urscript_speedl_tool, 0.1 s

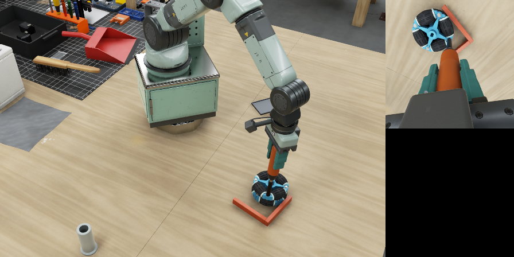R 231 873 856, -3 100 1, 28 2 -96, 33. Camera 1082, 0 66 75, 100 0 0

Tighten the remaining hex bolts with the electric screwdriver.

speedl(in_tool([-0.003, -0.012, -0.008, -0.08, 0.01, 0.00]), a=5)
rq_move(192)
